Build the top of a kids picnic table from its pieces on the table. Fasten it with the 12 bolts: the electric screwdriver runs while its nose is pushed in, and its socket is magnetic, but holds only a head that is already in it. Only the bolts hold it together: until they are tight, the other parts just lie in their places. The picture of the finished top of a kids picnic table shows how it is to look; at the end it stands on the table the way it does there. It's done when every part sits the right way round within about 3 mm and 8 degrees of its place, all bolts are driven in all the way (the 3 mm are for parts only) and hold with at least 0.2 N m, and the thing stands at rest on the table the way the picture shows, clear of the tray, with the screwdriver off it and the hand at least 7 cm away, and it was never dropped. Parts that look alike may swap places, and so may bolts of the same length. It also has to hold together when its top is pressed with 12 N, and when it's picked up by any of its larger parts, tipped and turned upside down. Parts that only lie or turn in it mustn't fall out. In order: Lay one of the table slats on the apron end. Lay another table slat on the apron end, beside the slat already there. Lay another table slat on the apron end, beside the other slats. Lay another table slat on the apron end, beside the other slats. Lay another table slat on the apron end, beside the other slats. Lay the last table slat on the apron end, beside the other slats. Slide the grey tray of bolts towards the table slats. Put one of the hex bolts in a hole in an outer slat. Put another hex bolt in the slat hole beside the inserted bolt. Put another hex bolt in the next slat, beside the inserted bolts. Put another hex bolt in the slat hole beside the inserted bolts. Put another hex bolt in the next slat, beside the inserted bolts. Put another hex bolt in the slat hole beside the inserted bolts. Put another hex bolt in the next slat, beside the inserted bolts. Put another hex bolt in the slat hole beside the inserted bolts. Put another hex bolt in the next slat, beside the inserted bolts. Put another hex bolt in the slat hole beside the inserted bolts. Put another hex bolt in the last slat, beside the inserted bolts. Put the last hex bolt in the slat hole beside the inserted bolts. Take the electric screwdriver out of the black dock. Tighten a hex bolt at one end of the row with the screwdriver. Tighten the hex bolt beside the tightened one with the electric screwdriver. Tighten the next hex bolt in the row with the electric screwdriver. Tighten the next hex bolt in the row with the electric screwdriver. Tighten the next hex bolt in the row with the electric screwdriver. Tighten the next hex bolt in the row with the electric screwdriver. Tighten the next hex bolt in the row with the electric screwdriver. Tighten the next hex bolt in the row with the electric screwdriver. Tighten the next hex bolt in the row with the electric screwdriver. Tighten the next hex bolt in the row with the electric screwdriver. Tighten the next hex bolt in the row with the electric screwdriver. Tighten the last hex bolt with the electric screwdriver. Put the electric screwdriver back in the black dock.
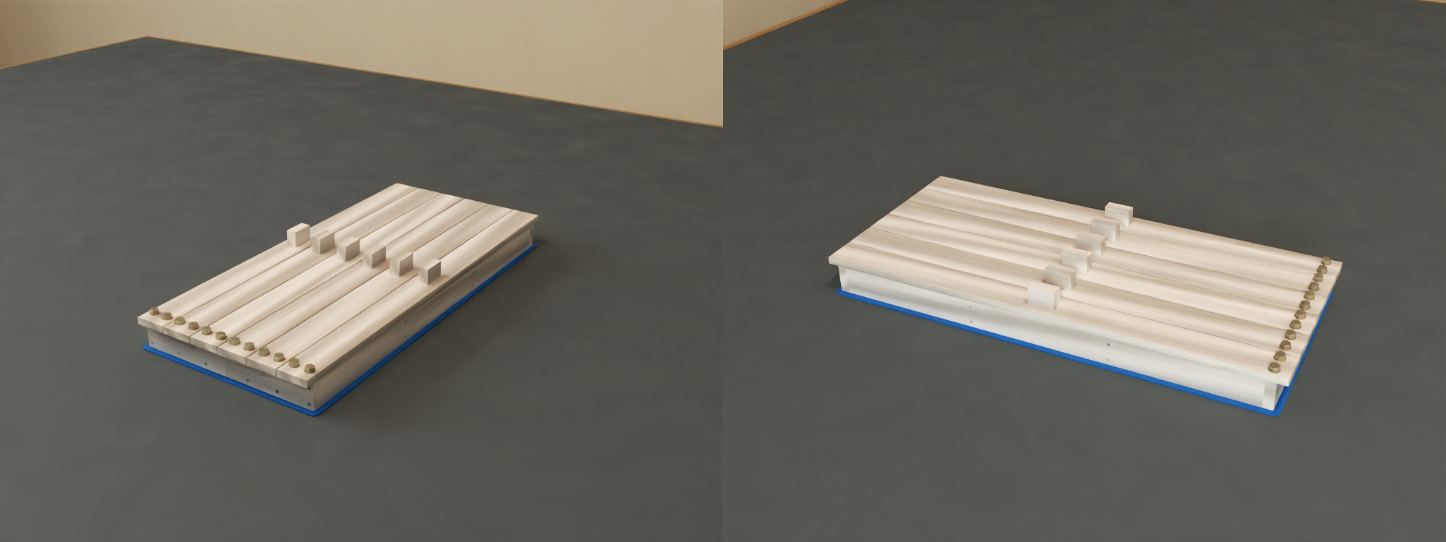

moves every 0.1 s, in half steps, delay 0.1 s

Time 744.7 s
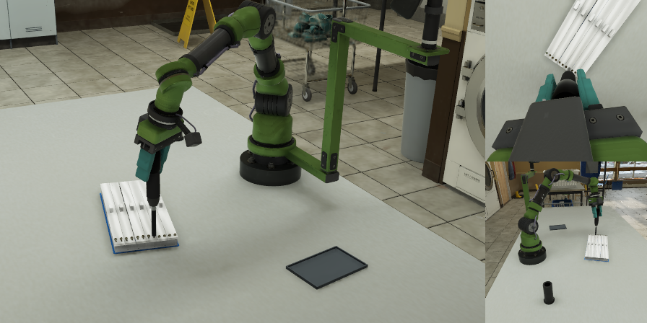C523 R451650575475596515550500587036e506578632

hold
hold
hold
hold
hold
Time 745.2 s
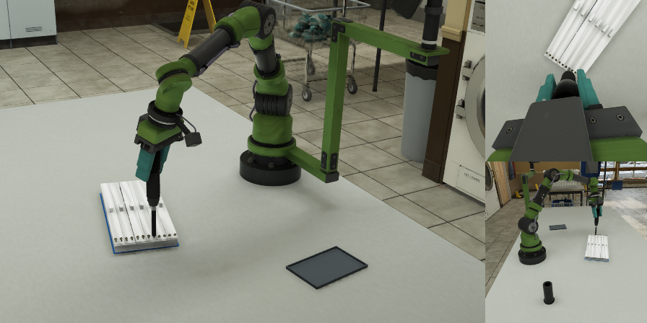C523 R451650575475596515550500587036e506578632

R501508503
hold
R502508501
R502510501
hold
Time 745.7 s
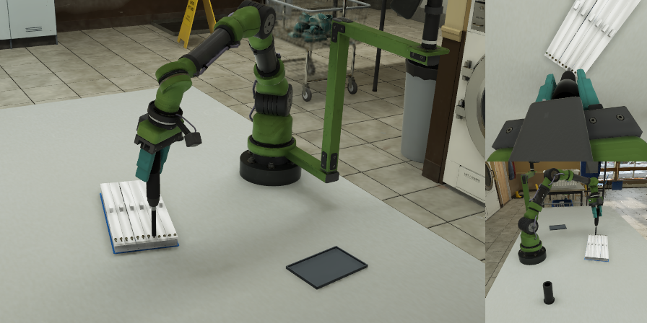C523 R451650575475596514550500587036e506578632

hold
hold
R502510501
hold
R502510501
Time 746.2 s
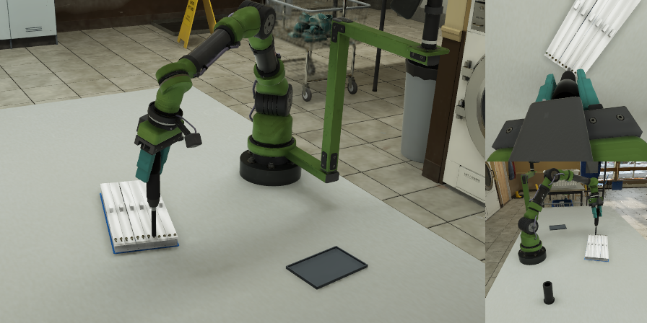C523 R451650575475596514550500587036e506578632

hold
R501510503
hold
R502510501
R502510501
